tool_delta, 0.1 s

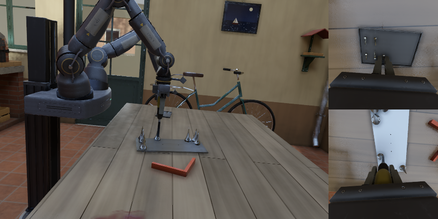R 8 259 1072, 0 100 0, 14 0 -99, 35. L 10 400 1617, -1 100 0, -14 0 -99, 7. Base. Camera 415, 2 23 97, 100 -9 0

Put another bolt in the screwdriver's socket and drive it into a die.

R500500500500500500466 L500500500500500500501
